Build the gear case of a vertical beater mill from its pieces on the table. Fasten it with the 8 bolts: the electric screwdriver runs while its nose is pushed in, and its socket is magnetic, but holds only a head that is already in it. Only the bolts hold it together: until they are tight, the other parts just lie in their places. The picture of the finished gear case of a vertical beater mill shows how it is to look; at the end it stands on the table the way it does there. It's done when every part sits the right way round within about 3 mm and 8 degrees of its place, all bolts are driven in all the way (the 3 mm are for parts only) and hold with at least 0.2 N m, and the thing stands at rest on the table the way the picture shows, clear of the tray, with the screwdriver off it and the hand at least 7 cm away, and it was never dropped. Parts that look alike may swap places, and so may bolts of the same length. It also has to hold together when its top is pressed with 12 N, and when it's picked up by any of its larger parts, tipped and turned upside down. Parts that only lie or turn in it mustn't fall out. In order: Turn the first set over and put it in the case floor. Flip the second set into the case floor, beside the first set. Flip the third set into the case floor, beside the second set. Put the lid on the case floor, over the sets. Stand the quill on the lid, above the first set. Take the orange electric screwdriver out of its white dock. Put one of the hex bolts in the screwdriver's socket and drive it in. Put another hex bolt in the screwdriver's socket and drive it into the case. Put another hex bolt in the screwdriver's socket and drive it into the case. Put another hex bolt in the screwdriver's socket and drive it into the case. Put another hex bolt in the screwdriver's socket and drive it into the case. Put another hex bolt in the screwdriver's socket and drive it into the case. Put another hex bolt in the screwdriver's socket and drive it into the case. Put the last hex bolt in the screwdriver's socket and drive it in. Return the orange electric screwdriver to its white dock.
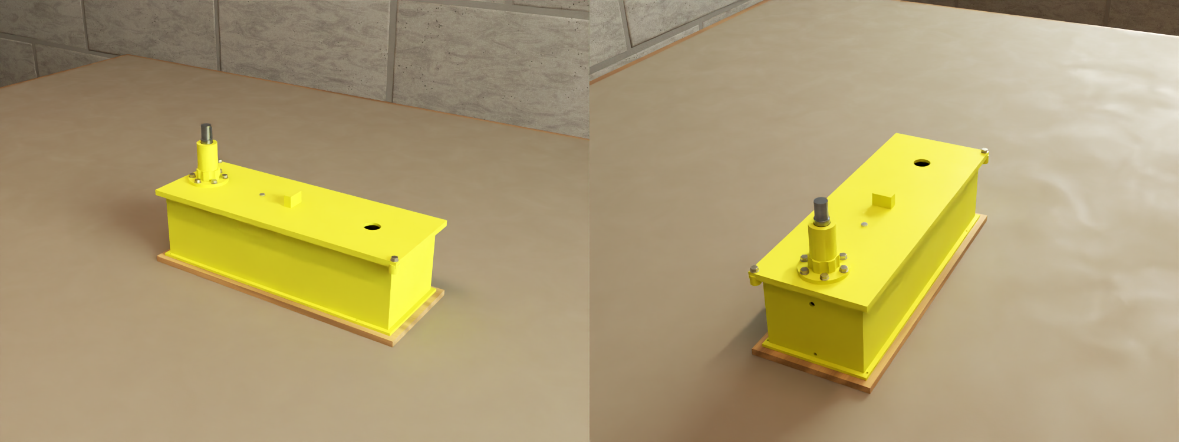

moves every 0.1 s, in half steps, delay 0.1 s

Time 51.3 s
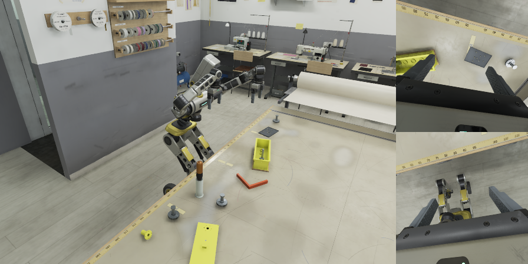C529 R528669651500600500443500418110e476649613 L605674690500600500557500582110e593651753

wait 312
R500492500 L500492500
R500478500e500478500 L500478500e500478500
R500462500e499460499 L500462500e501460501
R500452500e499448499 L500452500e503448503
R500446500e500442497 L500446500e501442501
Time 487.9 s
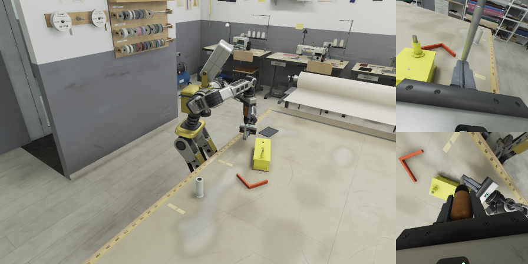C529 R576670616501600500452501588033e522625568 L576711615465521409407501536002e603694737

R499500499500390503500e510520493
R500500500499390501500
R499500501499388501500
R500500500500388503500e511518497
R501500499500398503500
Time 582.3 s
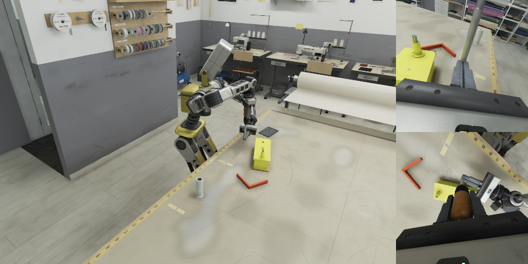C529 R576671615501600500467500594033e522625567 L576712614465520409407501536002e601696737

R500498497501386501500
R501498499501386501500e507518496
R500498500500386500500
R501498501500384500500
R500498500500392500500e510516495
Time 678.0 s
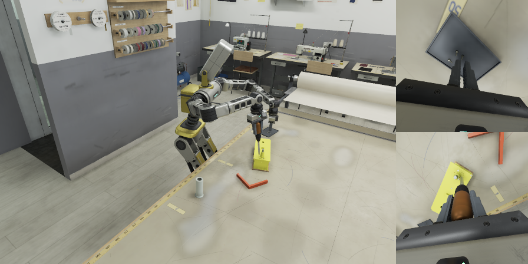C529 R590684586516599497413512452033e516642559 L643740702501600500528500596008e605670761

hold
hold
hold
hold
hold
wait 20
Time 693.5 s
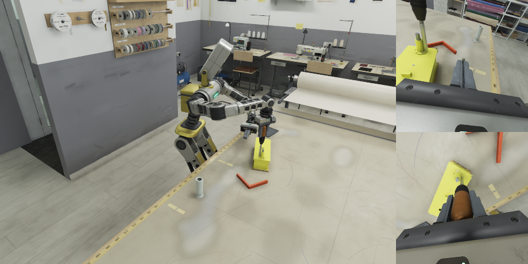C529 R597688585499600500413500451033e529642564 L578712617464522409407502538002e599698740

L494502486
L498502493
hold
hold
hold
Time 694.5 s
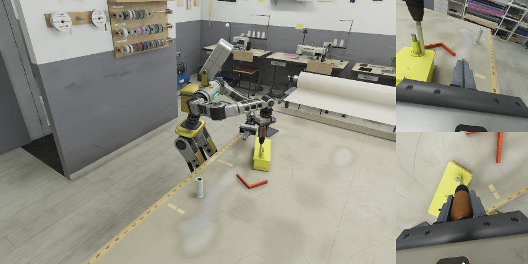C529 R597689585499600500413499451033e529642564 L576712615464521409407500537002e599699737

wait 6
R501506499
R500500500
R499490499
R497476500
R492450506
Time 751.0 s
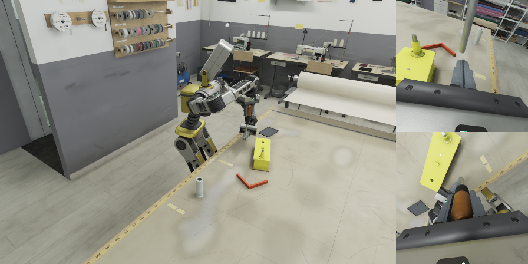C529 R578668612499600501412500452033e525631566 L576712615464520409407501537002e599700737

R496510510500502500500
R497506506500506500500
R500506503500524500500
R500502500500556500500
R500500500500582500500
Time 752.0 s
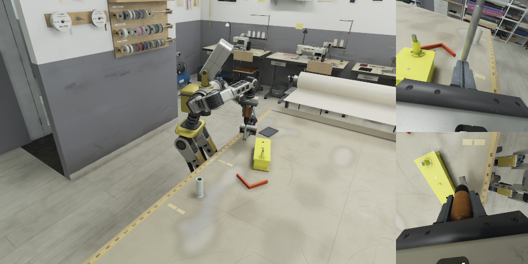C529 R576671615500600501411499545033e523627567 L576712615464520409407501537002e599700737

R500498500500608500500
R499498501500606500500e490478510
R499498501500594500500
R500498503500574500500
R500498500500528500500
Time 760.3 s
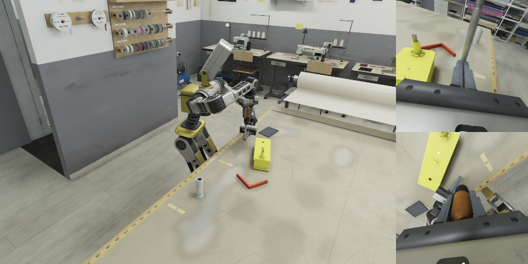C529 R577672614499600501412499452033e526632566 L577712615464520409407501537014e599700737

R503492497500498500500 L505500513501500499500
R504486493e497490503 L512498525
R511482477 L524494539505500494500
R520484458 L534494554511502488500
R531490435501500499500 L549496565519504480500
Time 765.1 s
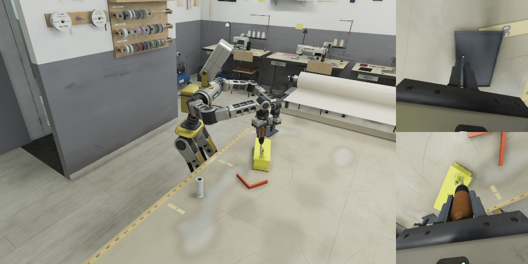C529 R593684576511599513413516452033e517645559 L644740696500600500447500584007e607669755

hold
hold
hold
hold
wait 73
R500500500 L500502500500500500506
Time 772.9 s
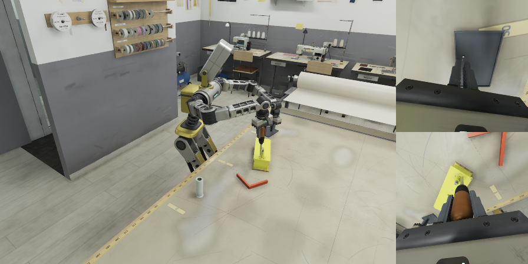C529 R593684576511599513413516452033e517645559 L644740696500600500447500584007e607669755

R501502501 L497506500500498500500
R501506501 L493512499500496500500
R501508501 L491516497500494500500
R501508501 L494516497500494500500
R501506501 L496514499
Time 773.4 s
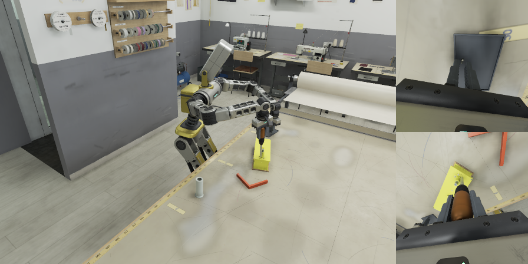C529 R593686576511599513413516452033e517646559 L643743695500600500444500583013e607670755

R500504500 L500510500
R499504499 L500506500500500500503
R497504497 L500504500500500500496
R498502496
hold
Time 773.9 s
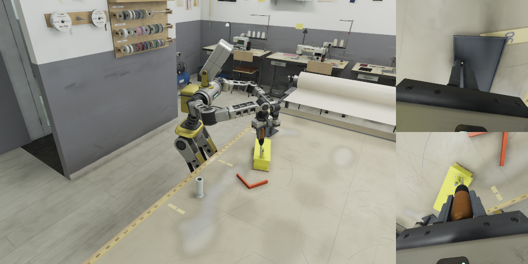C529 R593686576512598513414516453033e517646558 L643745695501600500443500582008e607671755

R501500501497500503500
R506498505495500506500e514486505
R510498512492500509500
R515498517488500510500 L500500500500500500503
R516500518486500512500 L499498501500500500503
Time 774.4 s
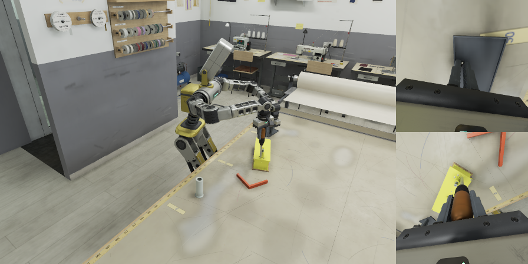C529 R595687577507599509413510452033e520644559 L643745695501600500443500582009e607671754

R516498515489500512500 L497498503500500500496
R512498511492500509500 L496498507500500500500
R507498507 L496500507
R503498503499500501500 L497500506
L499502501500500500504
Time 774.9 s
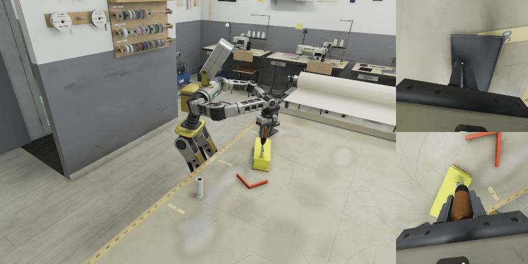C529 R598687580500600501413500452033e528642564 L642745696501600500443500582007e606670756

hold
L500500500
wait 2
L501498501
L501494501
L503484503
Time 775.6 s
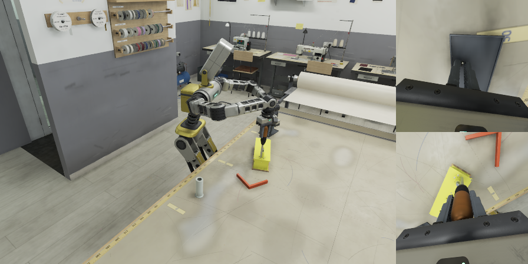C529 R598687580499600501413500451033e529642564 L642744696501600500443500582011e606671756

L507480504500500500503
L509480505
L507486507500500500496
hold
hold
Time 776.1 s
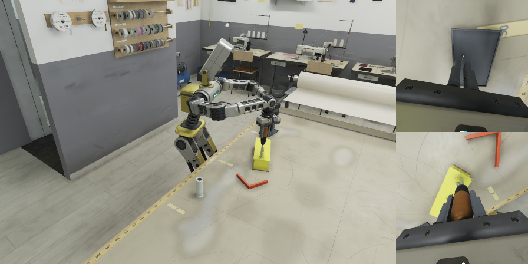C529 R598687580499600501413500451033e529642564 L644740698501600500443500582009e606669757

hold
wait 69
R500500500 L500502500
R500502500 L500506500500502500500
R501504501 L500512500500504500500
R501508501 L500520500500504500500
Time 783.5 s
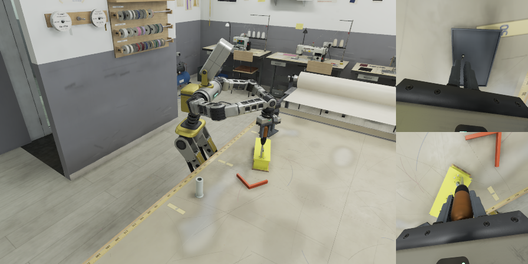C529 R598687580499600501413500451033e529642564 L644741698501600500444500583009e606669757

R501512501 L500522500500504500500
R500514500 L501516499
R500514500 L501510499
L499508499
L499506499
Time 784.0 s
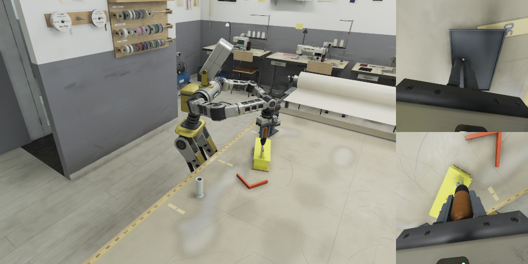C529 R598688581499600500413500451033e529642564 L644745698501600500446500584009e606671756

hold
L501502499500500500503
L501502499500500500503
R500512500 L500502500500500500495
hold
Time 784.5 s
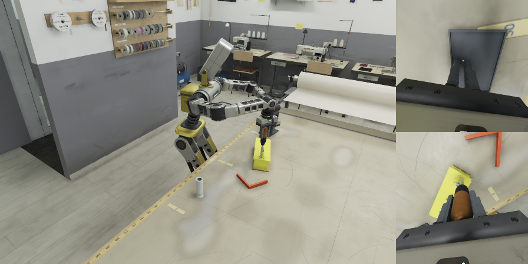C529 R598688581499600500413500451033e529642564 L644746698501600500446500584012e606671756

hold
L500502500500500500495
hold
hold
R501512499
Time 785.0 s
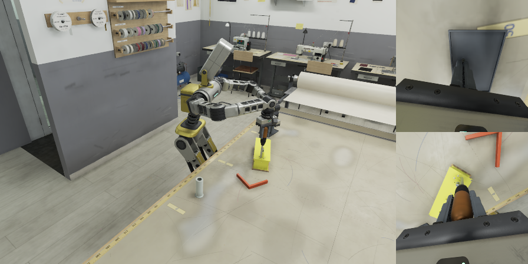C529 R598688581499600500413500451033e529642564 L644746698501600500446500584002e606671756

hold
hold
hold
hold
hold
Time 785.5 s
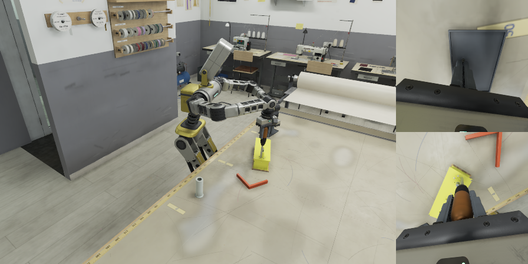C529 R598688581499600501413500451033e529642564 L644746698501600500446500584002e606671756

R501510501
hold
hold
R501512501
hold
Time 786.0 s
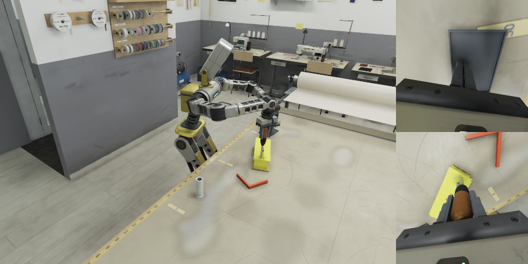C529 R598688581499600500413499451033e529642564 L644746698501600500446500584002e606671756

hold
hold
hold
hold
hold
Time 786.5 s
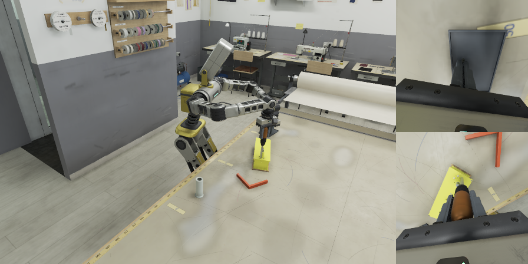C529 R598689581499600500413499451033e529642564 L644746698501600500446500584002e606671756

hold
hold
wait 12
R500508500 L501496499
R500504500 L500488497499500501500
R500492500 L493474487494496503500
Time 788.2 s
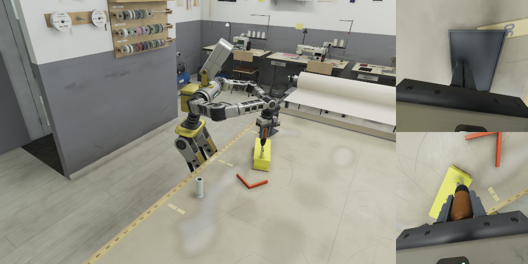C529 R598689581499600500413499451033e529642564 L644745698501600500446500584002e606671756

R499480499 L481462477489494506500
R497458497 L468452459480490509500
R493434499 L453448442472486512500
R488430510 L443448432469484515500
R481434523 L438450428467484518500
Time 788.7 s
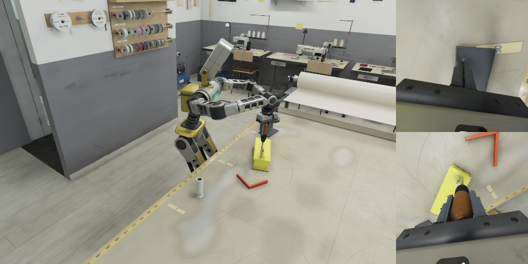C529 R597680580499600501413500451033e529640564 L637735689495599486439508579002e606669759

R470448549e489470506 L436448426464484521500
R461464570 L433446426465484522500e497502509
R453476582 L434448427467484524500
R450482585 L437452424467486524500
R453490582 L434460424467486524500
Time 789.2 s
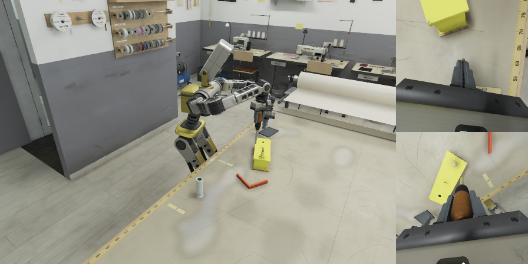C529 R588668594500600500413500451033e526633565 L620721669482587455426518564002e605670761

R458496576 L433468423467486524500
R468500558e500484506 L431476421467488526500
R478502537 L433484420468488528500
R489502517 L434490418468488528500
L434492416468490528500
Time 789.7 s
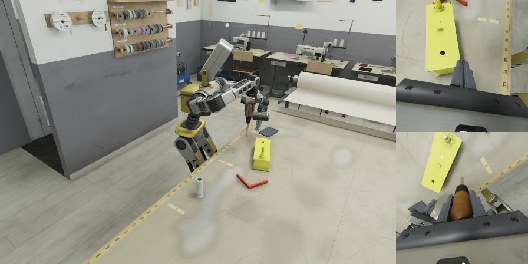C529 R578667612499600501413500451033e525630566 L600712645471561426413516547002e604680756

L432492417468492528500
L433492420470492529500
L437496427472492526500e487554452
L443502432477494522500
L456506445482496516500
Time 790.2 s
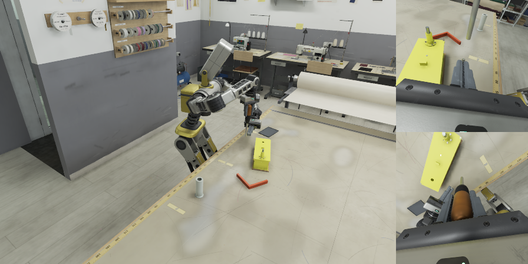C529 R578668612499600501413500452033e525630566 L584710625465533412408506538002e602692746

L468506456489498512500
L481504471495500506500
L491502483
L498500493
hold
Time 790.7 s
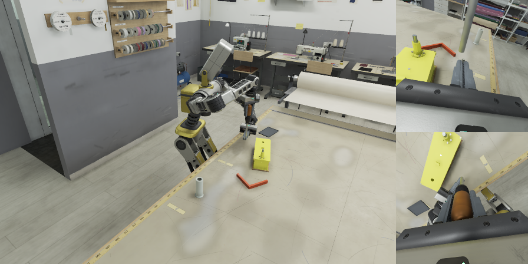C529 R578667612499600501413500451033e525630566 L577712614464521409407500537002e599700737

hold
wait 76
R499498501
R497502503
R496506507
R495508509
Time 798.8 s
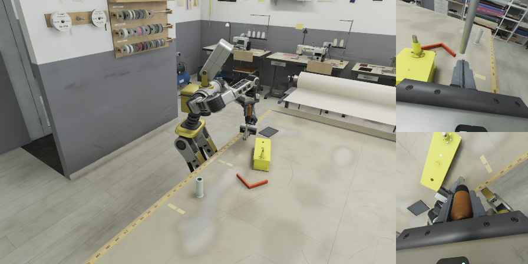C529 R578668612499600501413500451033e525630566 L577711614464521409407501537002e599700736

R495508509500502500500
R496508504500516500500
R499506501499534501500
R500502500499564501500
R500500500500592500500e489482503
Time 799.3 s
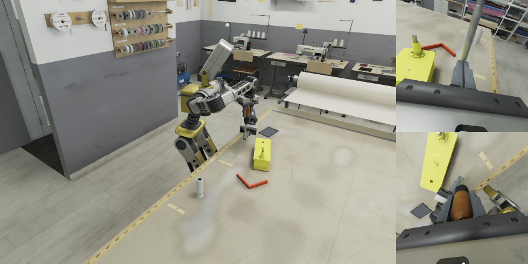C529 R576670614499600501407499463033e525631566 L577711614464521409407501537002e599700736

R497500500500606500500
R497500500500612500500
R499500501500612500500e490478507
R500500500499612501500
R500500503499612501500
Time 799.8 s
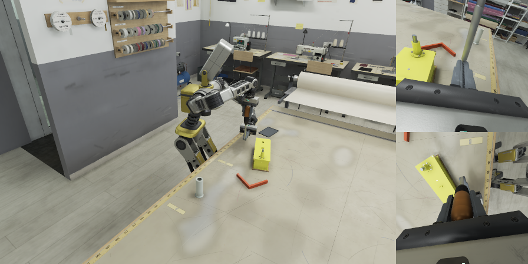C529 R576671614500600501422499563033e522625568 L577712614464521409407501537002e599699736

R499500501500612500500e490476510
R500500500499606499500
R500500500499590499500
R500500500500532500500
R500500500500468500500
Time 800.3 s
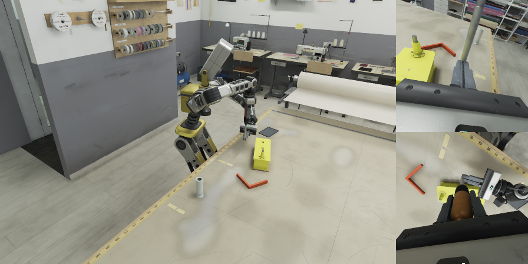C529 R576671615501600501501499600033e520620569 L577712614464521409407501537002e599699736

R500500500500422500500e505514494
R500500500500398500500
R500498500500388500500
R500498500500388500500e510520493 L499500501
R500498500501388501500
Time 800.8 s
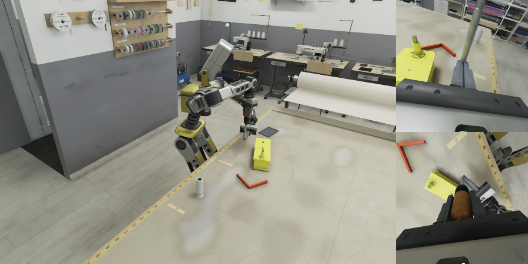C529 R576671615500600501428500569033e522625567 L577711614464521409407501537002e599699736

R500498500500388500500e508518494
R501500499500388500500
R501500499500390500500
R500500500500406500500e508512497
R500500500500430500500
